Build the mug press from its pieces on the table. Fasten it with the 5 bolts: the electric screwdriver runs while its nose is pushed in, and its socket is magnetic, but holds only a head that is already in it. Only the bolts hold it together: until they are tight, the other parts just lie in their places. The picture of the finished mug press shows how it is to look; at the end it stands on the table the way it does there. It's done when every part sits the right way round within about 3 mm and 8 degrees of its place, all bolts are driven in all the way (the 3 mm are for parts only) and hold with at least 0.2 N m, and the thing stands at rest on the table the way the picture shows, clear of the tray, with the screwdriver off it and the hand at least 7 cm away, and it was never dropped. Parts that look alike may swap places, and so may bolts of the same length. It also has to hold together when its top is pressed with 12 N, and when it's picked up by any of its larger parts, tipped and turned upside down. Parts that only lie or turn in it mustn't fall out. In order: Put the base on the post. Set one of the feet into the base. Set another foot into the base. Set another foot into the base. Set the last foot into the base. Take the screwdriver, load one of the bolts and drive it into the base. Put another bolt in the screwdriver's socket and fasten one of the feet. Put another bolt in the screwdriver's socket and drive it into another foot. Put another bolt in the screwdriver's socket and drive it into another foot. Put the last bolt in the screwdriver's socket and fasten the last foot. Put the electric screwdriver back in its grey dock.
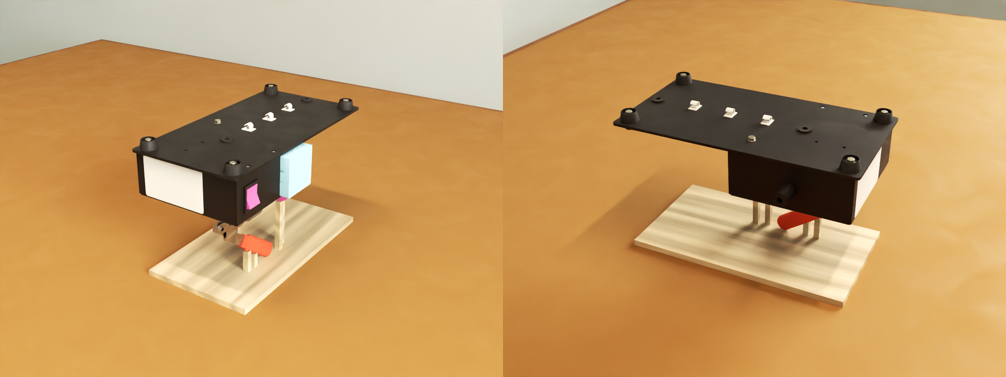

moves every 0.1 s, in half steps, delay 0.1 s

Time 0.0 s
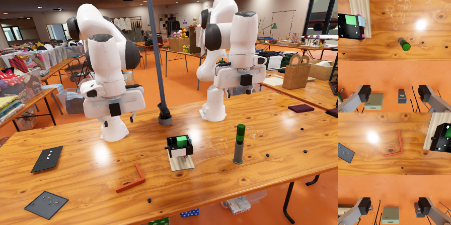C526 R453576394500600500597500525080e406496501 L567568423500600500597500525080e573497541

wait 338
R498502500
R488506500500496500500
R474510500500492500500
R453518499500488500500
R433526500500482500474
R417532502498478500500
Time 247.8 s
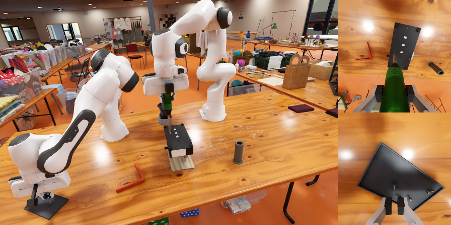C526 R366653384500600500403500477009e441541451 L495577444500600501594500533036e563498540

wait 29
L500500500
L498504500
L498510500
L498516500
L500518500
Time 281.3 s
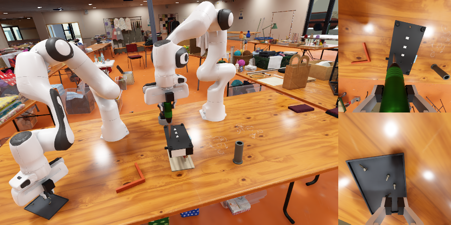C526 R364653387500600500550500587009e366518465 L495587443500600501594500533036e563499535

R508496483500548500500
R505496481500554500500
R505498481500556500500e510504488
R506500483500556500500
R504502487500550500500
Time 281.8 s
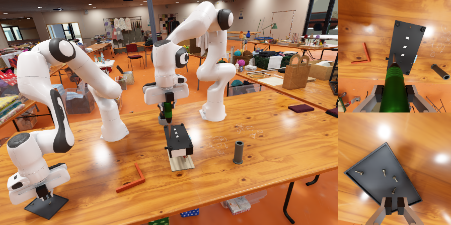C526 R366653383500600500583500555009e370519463 L495587443500600501594500533036e563499535

R504504489500542500500
R501504492500530500500
R501502496500516500500
R500500498500506500500
hold
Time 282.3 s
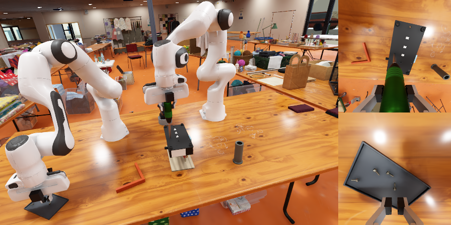C526 R366653380500600500597500524009e372520460 L495587443500600501594500533036e563499535

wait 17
L500512500
hold
hold
hold
hold
L500510502
hold
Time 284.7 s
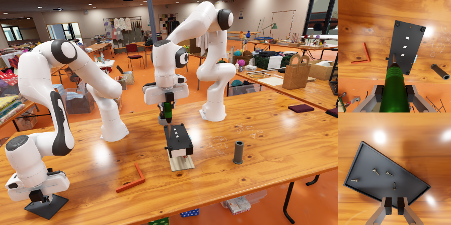C526 R366653380500600500597500523009e372520460 L495587443500600501594500533036e563499535

hold
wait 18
R498500502500498500500
R499500504500492500500
R497500509500480500500
R498500510500466500500
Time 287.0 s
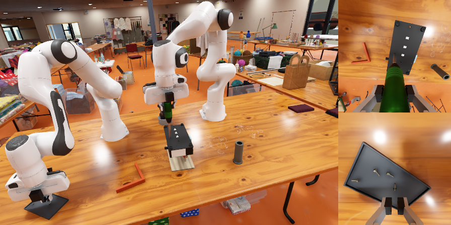C526 R366653381500600500597500526009e372519460 L495587443500600501594500533036e563499535

R494498515500456502500
R495496519500448502500
R493496521500444500500
R493500519500444500500
R494502515500446500500
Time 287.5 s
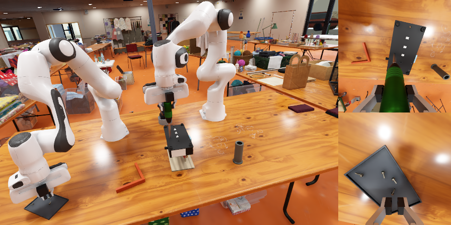C526 R365652385499600500577501564009e369518464 L495587443500600501594500533036e563499535

R498504510500452500500
R497504507500464500500 L500510500
R499504504502476500500
R498502502502488500500
R502500500500496500500
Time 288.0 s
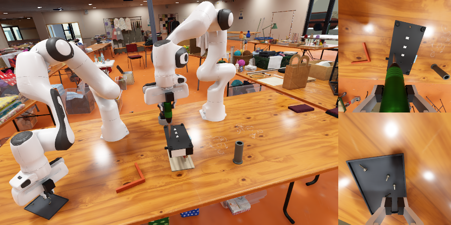C526 R364653387499600500546500589009e366518466 L495587443500600501594500533036e563499535

hold
hold
hold
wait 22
R498504500500504498500
R498506500500510498500
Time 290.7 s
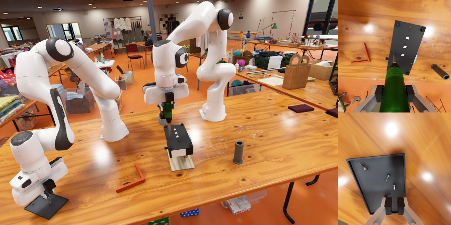C526 R364653387499600500545500589009e366518466 L495587443500600501594500533036e563499535

R500510500500516500500
R502510498500518500500
R500512498500520500500
R496512499500520500500
R500512500500518500500e495508493
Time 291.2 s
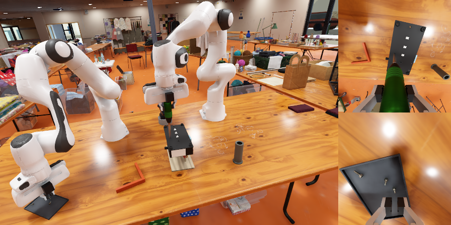C526 R364656387500600500559500581009e366520464 L495587443500600501594500533036e563499535

R498510500500516500500
R498508500500510500500
R500506500
R500506500
R502504498500500500500
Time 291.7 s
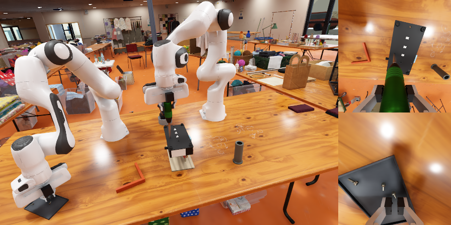C526 R363658387500600500566500575009e366521462 L495587443500600501594500533036e563499535

R502504500
hold
R500502500
R500502500
R500502500
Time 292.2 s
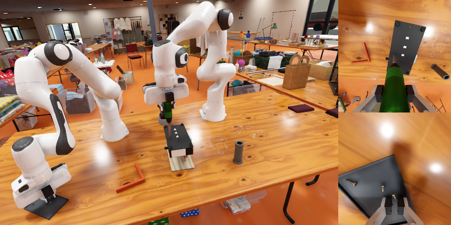C526 R364659387500600500566500575009e365522462 L495587443500600501594500533036e563499535

R500502500
R500504500
hold
R500502500
R500502500
R500504500
hold
R500500500
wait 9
R500498500500500500503
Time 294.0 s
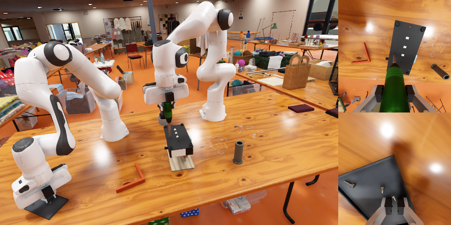C526 R364660387500600500566500575009e365522461 L495587443500600501594500533036e563499535

R500498500500500500503
R500498500500500500495
hold
hold
hold
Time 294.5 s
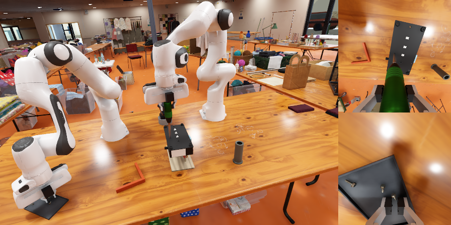C526 R364659387500600500566500575004e365522462 L495587443500600501594500533036e563499535

hold
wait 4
R498502502
hold
R496500503
hold
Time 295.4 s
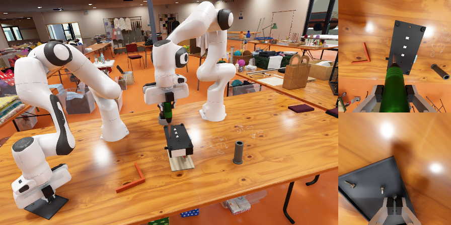C526 R363660387500600500566500575004e365522462 L495587443500600501594500533036e563499535

hold
hold
R500502502500500500495
hold
R500500500
hold
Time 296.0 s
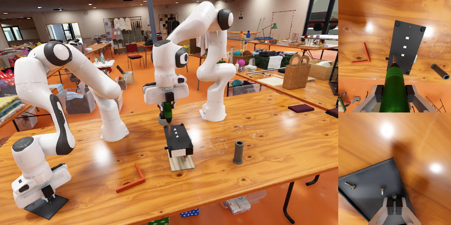C526 R363660388500600500566500575002e365522462 L495587443500600501594500533036e563499535

hold
hold
hold
hold
hold
hold
hold
hold
L500512500
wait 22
R500496500 L502510502
R500492500 L502506502
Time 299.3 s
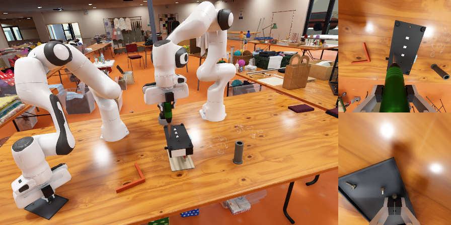C526 R363659388500600500566500575001e365522462 L495587443500600501594500533036e563499535

R502480502506506499500 L500496500
R509466505514514498500 L500486500
R520450511526526496500 L500476500
R533442519535534493500 L500460500
R551438527541540492500 L500456500
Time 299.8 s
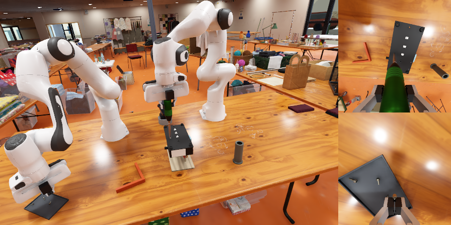C526 R366651390503599513576489564001e368518465 L495584443500600501594500533036e563498537

R568440532543542492500 L500468500
R581446539543540492500 L500480500
R587452544543538490500
R594458545539538490500
R598464544537536492500
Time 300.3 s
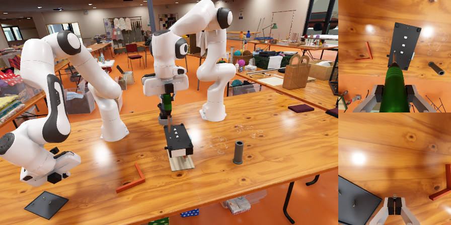C526 R385637399522587543591466523001e375513467 L495578444500600501594500533036e563498539

R598470546537534492500e510496501
R598474548535532491500
R598478546533532491500
R600480546533532491500
R600486548533534491500
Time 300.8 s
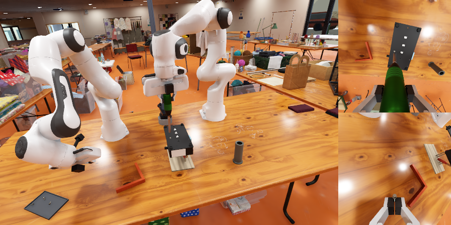C526 R411630412543569558590460482001e380511468 L495578444500600501594500533036e563498539

R600490548533534493500
R602494545535534493500
R602494543535534491500e499506492
R600500544535536491500
R600504544537538490500
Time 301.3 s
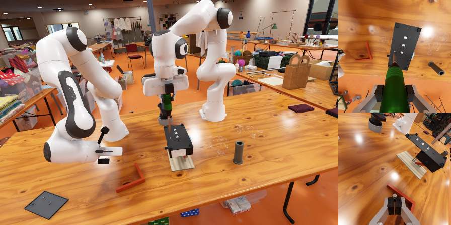C526 R438627424565547560576466444001e382511467 L495578444500600501594500533036e563498539

R597508542541542490500
R588510537543544492500
R577512531541544492500
R562514525537540492500
R541512518531532493500
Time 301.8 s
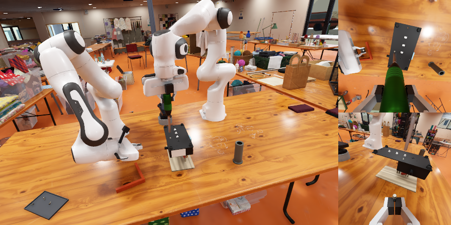C526 R462629433588521543546489412001e381515462 L495578444500600501594500533036e563498539

R524508511522522497500e482518487
R511504504510512499500
R504502501
hold
hold
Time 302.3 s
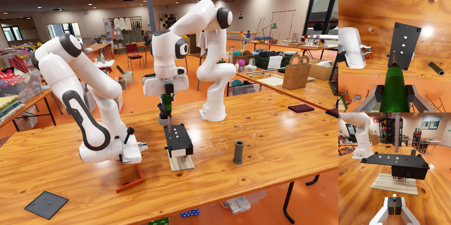C526 R466631435593514533533500406001e378518459 L495578444500600501594500533036e563498539

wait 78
L493498497500498500500
L485496494500492500500
L466496489500486498500
L449496483500482500500
L432504480500480500500
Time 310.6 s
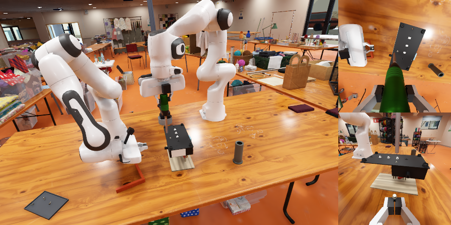C526 R466631435593514533533500406001e378519458 L490578442500600501592499540036e562499536

L420510478498478500500
L420518482498478500500
L429520484498478500500
L450518489500482502500
L467514495500488502500
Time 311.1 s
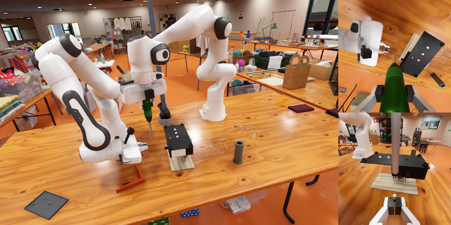C526 R466631435593514533533500406001e378518458 L471582437501600500581499559036e558506519

L484506498498494502500
hold
L500498500
hold
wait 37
L497502496
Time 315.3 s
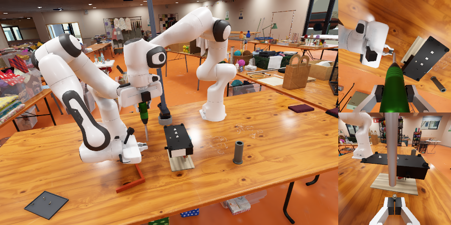C526 R466631435593514533533500406001e378519458 L468583436500600500579500562036e556508516

L493508495
L491512493
L489512494
hold
R500498500 L498500498
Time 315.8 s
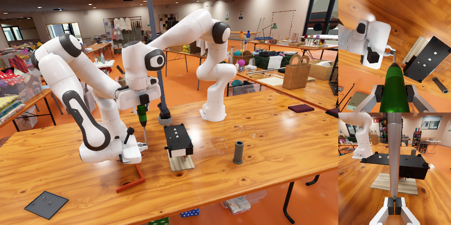C526 R466631435593514533533500406001e378519458 L466586435500600500579500562036e555510513

hold
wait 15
L500500500
L502504500
L502506500500498500500
L500504500
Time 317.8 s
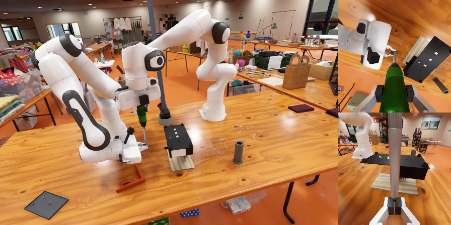C526 R466631435593514533533500406001e378518459 L466586435500600500579500562036e555510513

R500500500 L500504500500494498500
L500502500500490498500
L500500500500488500500
L500500500500488500500
L500500500500488498500
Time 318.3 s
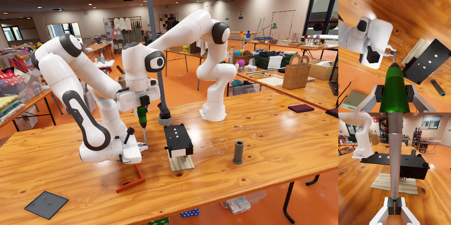C526 R466631435593514533533500406001e378518458 L466587435500600500574500567036e554510513

L500500500500488500500
L500500500500488500500
L500500500500488500500
L500500500500490500500
L500500500500492500500
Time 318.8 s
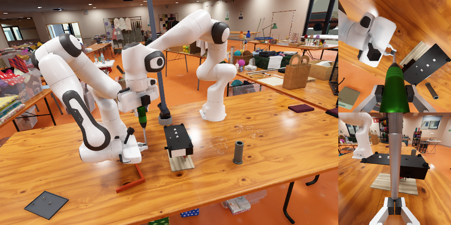C526 R466631435593514533534500406001e378518458 L466587435500600500566500575036e554510513

L500500500500494500500
hold
hold
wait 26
R500500500502500500514
R500500500502500500512
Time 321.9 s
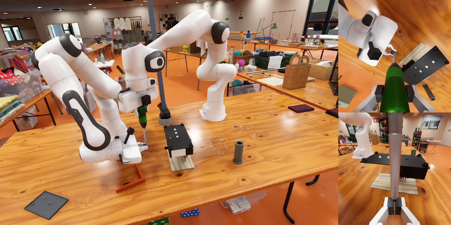C526 R466631435593514533533500406001e378518458 L466587435500600500563500578036e554510513

hold
hold
L500496500
R496498499 L500494500
R491498497 L500490500
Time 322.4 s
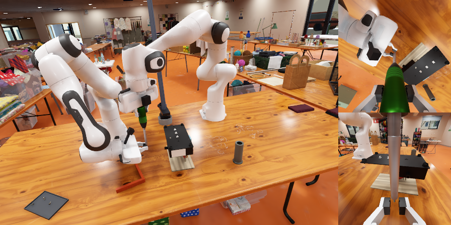C526 R466631435593514533533500406013e378519458 L466587435500600500563500578036e554510513

R485498496 L502482500
R481498493498500500500 L504474497500504500500
R474496490494496501500 L515466492500512500500
R466496489488488502496 L530460485500520498500
R453500485479478505500 L551460476500528500500
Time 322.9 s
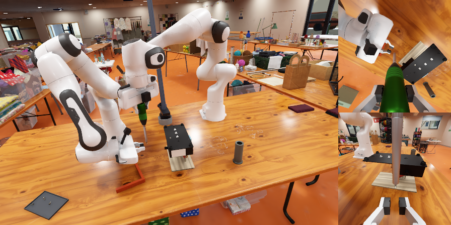C526 R462630434593515534534499406013e378517460 L467583434500600500566499575036e555509514

R440502479469470509500 L568466470500534500500
R427506470461462512500 L583478461500536500500
R414510464459458512500 L583490463500536500500
R407512459459458510500 L576500466500534500500
R403514458461462510500 L561504473500530498500
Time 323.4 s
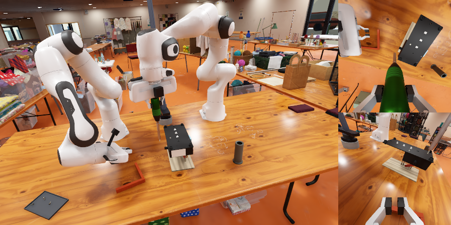C526 R445631427579534551560477423009e379514463 L486576426500600500586500551036e561506518

R403516458463464512500 L542506482500522498500
R402516456467466511500e488504500 L525506490500514498500
R402516456469466509500 L509502495500508500500
R400520456469468509500 L502500498500502500500
R402518456467468511500 L500498500
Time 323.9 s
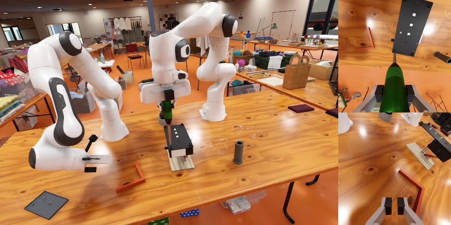C526 R418635416557558559582463457009e377515464 L496577422501600500594500533036e564505519

R402520454467470511500
R402520452467468509500
R402522452467468509500
R404522452465468511500e482508501
R404524452465466511500
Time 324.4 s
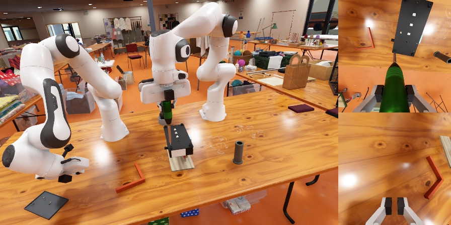C526 R392640404535578551592462494009e374516463 L496577422501600500594499534036e564505519

R404526454461462512500
R408528455459460512500
R415530458455460513500
R426532463455458513500
R443530470457460512500
